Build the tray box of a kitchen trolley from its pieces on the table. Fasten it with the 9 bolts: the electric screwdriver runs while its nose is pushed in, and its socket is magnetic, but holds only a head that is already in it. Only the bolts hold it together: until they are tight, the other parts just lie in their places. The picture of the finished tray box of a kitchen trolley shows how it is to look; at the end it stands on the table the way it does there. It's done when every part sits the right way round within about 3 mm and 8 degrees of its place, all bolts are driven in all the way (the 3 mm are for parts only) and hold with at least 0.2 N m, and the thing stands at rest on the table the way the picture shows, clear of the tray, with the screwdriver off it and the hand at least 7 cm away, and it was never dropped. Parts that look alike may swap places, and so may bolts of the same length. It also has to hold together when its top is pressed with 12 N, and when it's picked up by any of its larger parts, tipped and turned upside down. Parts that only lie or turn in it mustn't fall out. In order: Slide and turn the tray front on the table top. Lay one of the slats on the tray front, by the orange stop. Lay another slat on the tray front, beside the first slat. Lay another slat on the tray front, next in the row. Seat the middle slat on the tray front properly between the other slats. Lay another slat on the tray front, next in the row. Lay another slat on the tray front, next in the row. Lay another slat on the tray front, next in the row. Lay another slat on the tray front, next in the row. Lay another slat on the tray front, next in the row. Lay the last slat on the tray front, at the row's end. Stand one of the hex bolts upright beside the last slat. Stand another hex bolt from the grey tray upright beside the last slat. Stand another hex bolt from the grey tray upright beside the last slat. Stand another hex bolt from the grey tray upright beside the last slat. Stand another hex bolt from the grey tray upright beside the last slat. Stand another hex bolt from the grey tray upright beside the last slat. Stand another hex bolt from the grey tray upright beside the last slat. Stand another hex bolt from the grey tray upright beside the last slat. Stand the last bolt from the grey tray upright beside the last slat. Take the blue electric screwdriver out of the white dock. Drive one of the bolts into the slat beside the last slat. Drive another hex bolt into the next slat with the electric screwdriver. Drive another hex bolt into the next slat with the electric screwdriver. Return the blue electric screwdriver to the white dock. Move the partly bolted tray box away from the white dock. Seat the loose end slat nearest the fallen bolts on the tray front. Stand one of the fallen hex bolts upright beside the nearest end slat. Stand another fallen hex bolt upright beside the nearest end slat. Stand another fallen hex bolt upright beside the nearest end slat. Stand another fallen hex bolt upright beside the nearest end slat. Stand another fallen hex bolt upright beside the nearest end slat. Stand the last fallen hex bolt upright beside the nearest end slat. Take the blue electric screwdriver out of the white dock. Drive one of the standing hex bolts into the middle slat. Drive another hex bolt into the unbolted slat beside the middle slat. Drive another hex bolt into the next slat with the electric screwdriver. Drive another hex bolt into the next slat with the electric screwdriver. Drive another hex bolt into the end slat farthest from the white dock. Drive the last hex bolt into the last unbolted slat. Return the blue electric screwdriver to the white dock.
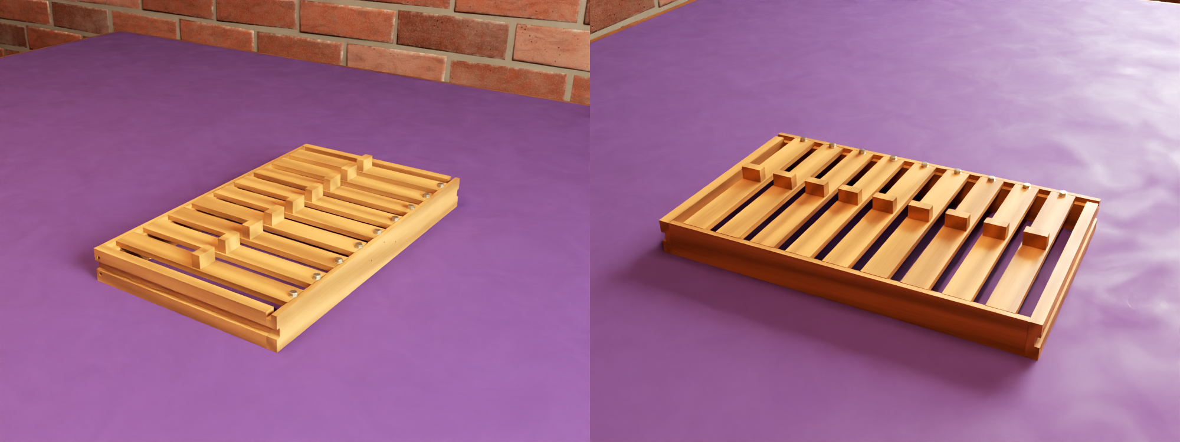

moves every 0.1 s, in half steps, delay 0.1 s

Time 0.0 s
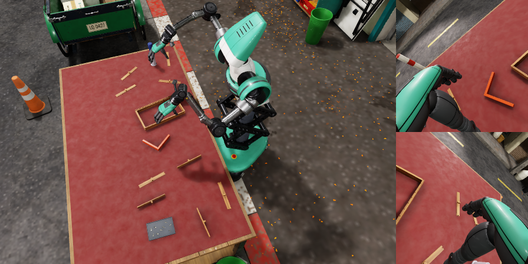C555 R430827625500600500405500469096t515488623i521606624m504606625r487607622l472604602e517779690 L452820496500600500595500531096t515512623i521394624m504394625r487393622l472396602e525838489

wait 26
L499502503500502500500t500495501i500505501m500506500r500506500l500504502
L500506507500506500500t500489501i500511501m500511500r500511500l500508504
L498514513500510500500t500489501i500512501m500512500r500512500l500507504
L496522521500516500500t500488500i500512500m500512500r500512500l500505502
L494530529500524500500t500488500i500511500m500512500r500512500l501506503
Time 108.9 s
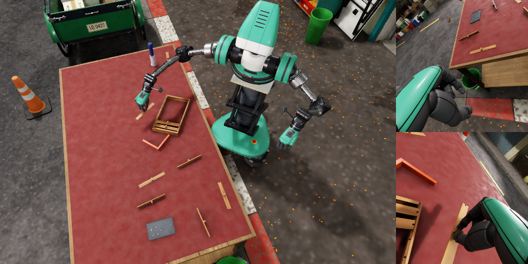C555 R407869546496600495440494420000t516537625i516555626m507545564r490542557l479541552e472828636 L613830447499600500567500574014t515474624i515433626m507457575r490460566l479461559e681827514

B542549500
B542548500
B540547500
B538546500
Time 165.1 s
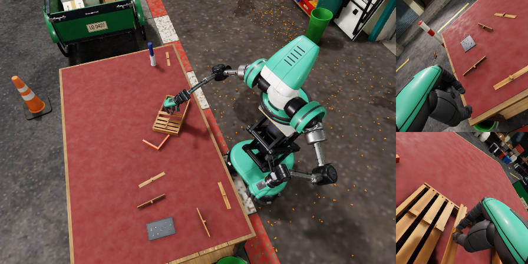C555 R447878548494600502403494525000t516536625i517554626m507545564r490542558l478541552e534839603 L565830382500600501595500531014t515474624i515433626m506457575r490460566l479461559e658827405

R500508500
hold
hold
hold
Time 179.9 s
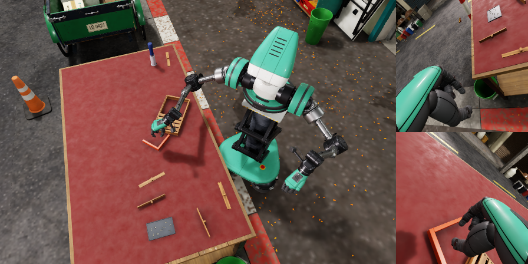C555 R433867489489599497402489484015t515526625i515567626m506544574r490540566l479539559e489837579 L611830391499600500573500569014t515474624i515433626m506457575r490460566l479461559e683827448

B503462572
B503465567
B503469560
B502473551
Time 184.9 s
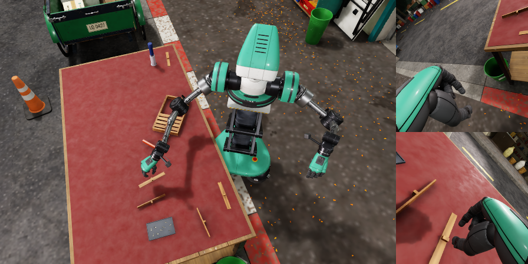C555 R425875430495600497415494448012t515528625i515566626m506544574r490540566l479539559e467838528 L640830410499600500546500589014t515474624i515433626m506457575r490460566l479461559e689827491

R499552503
R498542504500502500500
R499530503
R500520500
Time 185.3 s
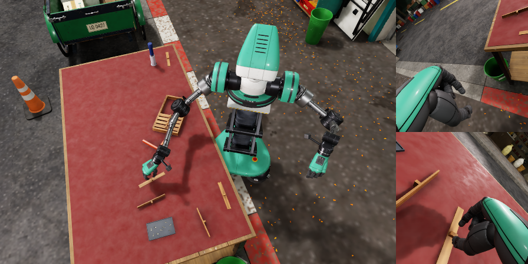C555 R425886431495600496414494450011t515528625i515566626m506544574r490540566l479539559e469841528 L640830410499600500546500589014t515474624i515433626m506457575r490460566l479461559e689827491

R500514500
R500512500
R500510500
R500506500
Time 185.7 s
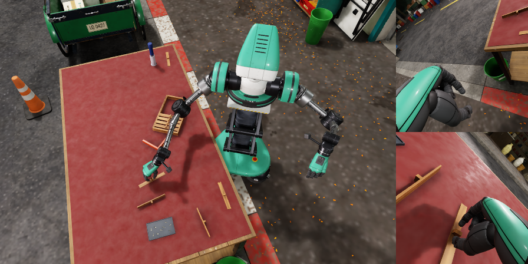C555 R425890431495600496414494450011t515528625i515566626m506544574r490540566l479539559e470842528 L640830410499600500546500589014t515474624i515433626m506457575r490460566l479461559e689827491

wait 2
Rt500499499
hold
Rt500501500i500498500
Rt500504500i501494500
Ri501494500
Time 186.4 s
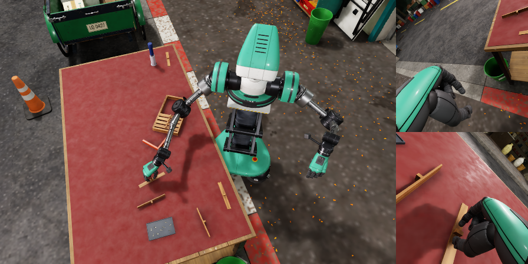C555 R425890431495600496414494450011t515528624i515565626m506544574r490540566l479539559e470842528 L640830410499600500546500589014t515474624i515433626m506457575r490460566l479461559e689827491

Rt500505500i500494500
Rt500504500i500494500
Rt500504500i501494500
Rt500505500i501493500
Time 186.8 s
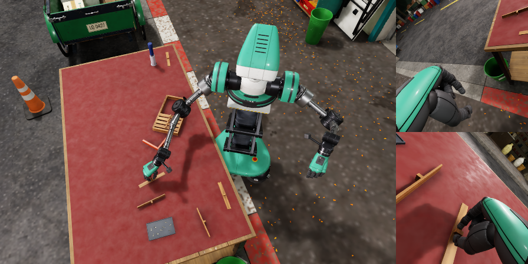C555 R425890431495600496414494450003t515533625i516558626m506544574r490540566l479539559e470842528 L640830410499600500546500589014t515474624i515433626m506457575r490460566l479461559e689827491

Rt500505500i500498499
Rt500503500
Rt500505498i501493498m500500499
Rt501508497i502490497m500500497r500500497l500500498
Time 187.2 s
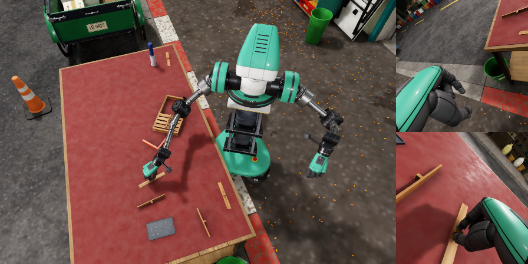C555 R425890431495600496414494450000t515535625i516553626m506544574r490540566l479539559e470842528 L640830410499600500546500589014t515474624i515433626m506457575r490460566l479461559e689827491

Rl501500497
Ri501492497m500500497r500500497
Rm500500497r500500497l501500498
Rm500500497l500500498
R500496500m500500497r500500497l500500498
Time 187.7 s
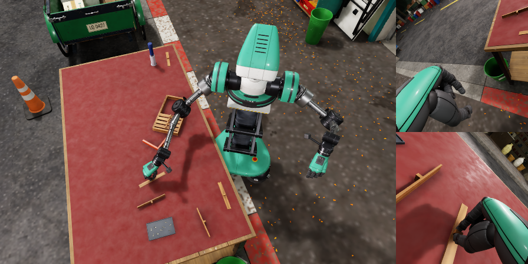C555 R425890431495600496414494450000t515534625i517552626m506544570r490540561l480539556e470842528 L640830410499600500546500589014t515474624i515433626m506457575r490460566l479461559e689827491

R500488500i501494498m500500497l500500498
R500470500m500500497r500501498l500501498
R500450500
R501428502m500501498r500501499e485474502
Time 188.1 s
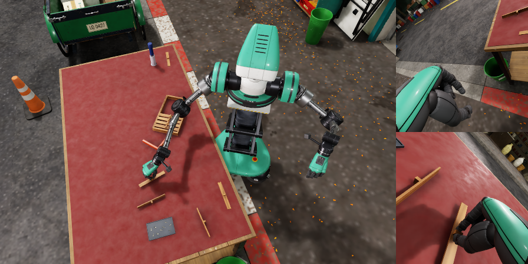C555 R425886431495600496414494450000t515533625i517551625m506544566r490541559l479540553e470842528 L640830410499600500546500589014t515474624i515433626m506457575r490460566l479461559e689827491

R501418502r500501499l500501499
R499430503
R500454500
R499478498
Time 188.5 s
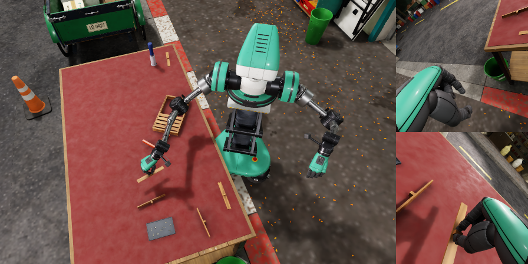C555 R425871431495600496414493450000t515533625i517551625m506545564r490542558l479541552e467837529 L640830410499600500546500589014t515474624i515433626m506457575r490460566l479461559e690827491

R500494500t501510497
hold
hold
Ri501495498
hold
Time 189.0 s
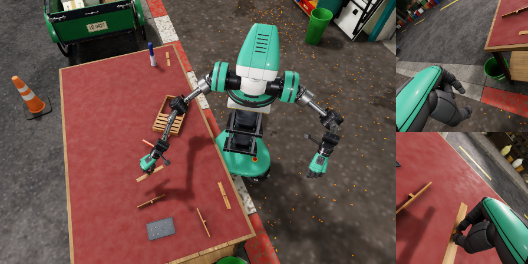C555 R425869431495600496414494450000t515533625i517551625m506545564r490542558l479541552e467836528 L640830410499600500546500589014t515474624i515433626m506457575r490460566l479461559e690827491

hold
hold
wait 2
Ri500496499
hold
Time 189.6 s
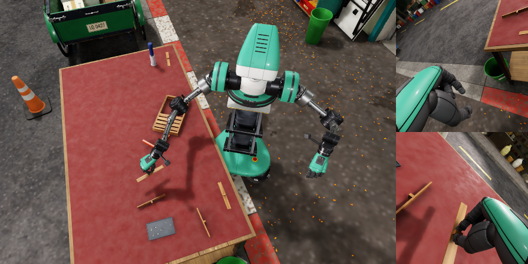C555 R425869431495600496414494450000t515533625i517551625m506545564r490542558l479541552e467836528 L640830410499600500546500589014t515474624i515433626m506457575r490460566l479461559e690827491

hold
Ri501494498
hold
hold
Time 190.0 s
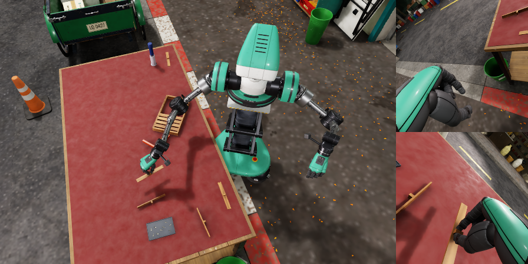C555 R425869431495600496414494450000t515535624i516553626m506545564r490542558l479541552e467836528 L640830410499600500546500589014t515474624i515433626m506457575r490460566l479461559e690827491

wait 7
B497498500
B490494500
B482489500
R498496508500500500500 B475485500
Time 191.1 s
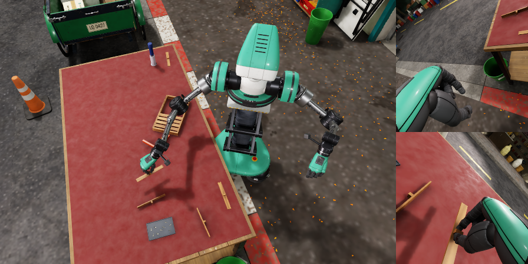C555 R425870432495600497414494450000t515535624i516553626m506545564r490542558l479541552e466836530 L640831411499600501546500589014t515474624i515433626m506457575r490460566l479461559e689827493

B468481501
R499498503 B462478501
B458475500
B453472500
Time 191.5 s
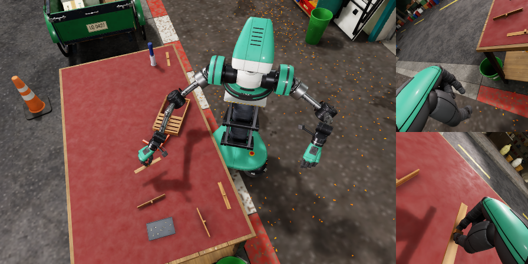C555 R420870447495600497414494450000t515535624i516553626m506545564r490542558l479541552e461836545 L635830426499600500546500589014t515474624i515433626m506457575r490460566l479461559e684827508

B449470501
B447469501
B447468500
B447468500
